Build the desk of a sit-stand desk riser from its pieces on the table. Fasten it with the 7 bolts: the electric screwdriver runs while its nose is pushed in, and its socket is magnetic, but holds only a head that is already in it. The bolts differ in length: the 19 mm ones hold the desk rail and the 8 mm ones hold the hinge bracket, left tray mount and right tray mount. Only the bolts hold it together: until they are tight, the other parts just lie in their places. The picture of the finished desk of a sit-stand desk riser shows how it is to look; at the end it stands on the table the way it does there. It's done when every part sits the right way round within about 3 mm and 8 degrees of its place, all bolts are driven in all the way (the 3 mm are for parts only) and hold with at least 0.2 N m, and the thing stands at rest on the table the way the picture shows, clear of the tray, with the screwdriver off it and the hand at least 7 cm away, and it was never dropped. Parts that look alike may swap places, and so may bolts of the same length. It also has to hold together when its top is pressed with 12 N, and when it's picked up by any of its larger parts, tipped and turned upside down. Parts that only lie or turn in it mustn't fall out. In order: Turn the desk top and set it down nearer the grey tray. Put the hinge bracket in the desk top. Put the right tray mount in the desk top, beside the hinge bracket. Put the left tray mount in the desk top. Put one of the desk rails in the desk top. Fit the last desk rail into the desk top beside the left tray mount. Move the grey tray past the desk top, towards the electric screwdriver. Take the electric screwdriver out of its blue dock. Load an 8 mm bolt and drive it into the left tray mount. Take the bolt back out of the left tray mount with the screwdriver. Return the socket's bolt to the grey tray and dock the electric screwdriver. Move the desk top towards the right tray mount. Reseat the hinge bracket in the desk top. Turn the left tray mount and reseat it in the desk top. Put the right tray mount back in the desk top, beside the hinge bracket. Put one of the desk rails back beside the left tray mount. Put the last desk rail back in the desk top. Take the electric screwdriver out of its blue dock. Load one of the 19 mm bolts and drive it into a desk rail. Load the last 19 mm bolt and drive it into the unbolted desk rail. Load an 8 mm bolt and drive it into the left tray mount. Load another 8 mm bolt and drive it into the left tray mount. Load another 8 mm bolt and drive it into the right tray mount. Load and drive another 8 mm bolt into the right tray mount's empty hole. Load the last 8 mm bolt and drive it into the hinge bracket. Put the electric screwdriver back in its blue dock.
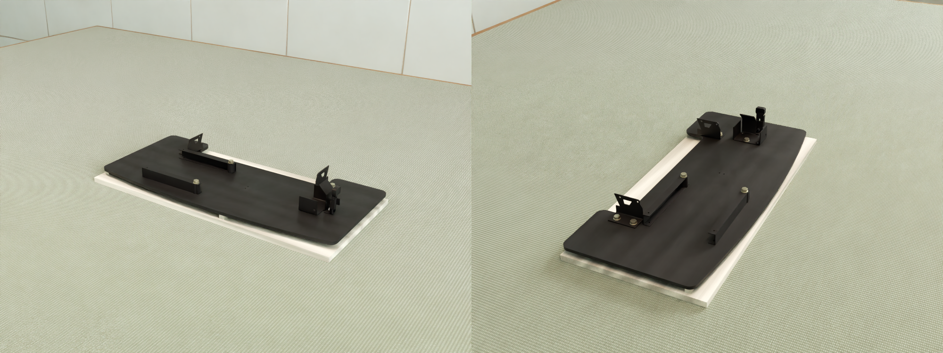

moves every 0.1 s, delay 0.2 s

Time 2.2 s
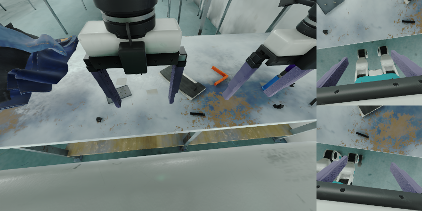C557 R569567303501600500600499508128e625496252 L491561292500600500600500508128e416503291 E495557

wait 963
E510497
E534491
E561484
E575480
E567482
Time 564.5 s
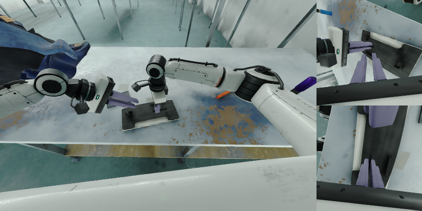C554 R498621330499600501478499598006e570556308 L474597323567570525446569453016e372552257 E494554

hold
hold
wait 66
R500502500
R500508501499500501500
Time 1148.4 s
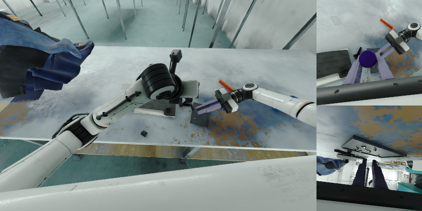C554 R554625331410541483519500402016e619562276 L533588329550571550586463465037e438582284 E494554

hold
hold
hold
hold
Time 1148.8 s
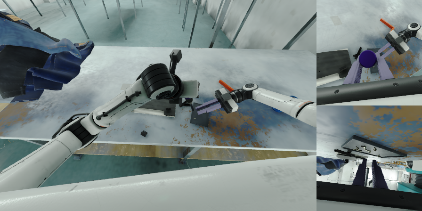C554 R554625331410541483519500402016e619562276 L533588329550571550586463465037e438582284 E494554

hold
hold
hold
hold
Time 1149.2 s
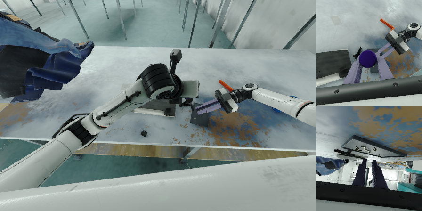C554 R554625331410541483519500402016e619562276 L533588329550571550586463465037e438582284 E494554

hold
hold
hold
hold
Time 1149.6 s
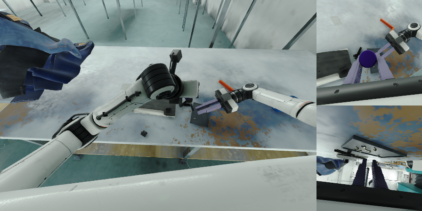C554 R554625331410541483519500402016e619562276 L533588329550571550586463465037e438582284 E494554

hold
hold
hold
hold
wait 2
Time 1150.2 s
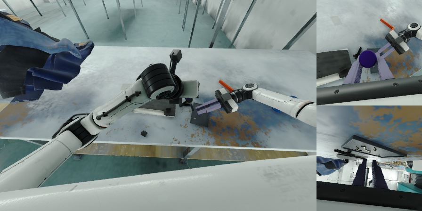C554 R554625331410541483519500402016e619562276 L533588329550571550586463465037e438582284 E494554

hold
hold
hold
hold
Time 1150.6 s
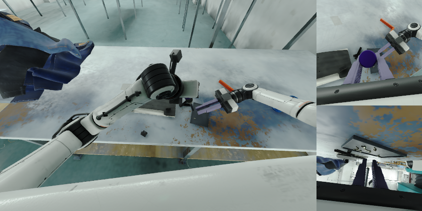C554 R554625331410541483519500402016e619562276 L533588329550571550586463465037e438582284 E494554

hold
hold
hold
hold
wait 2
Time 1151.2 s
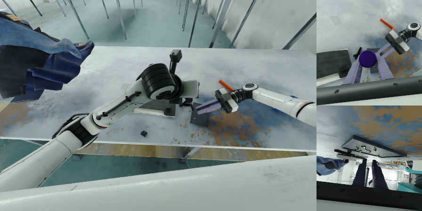C554 R554625331410541483519500402016e619562276 L533588329550571550586463465037e438582284 E494554

hold
hold
hold
hold
hold
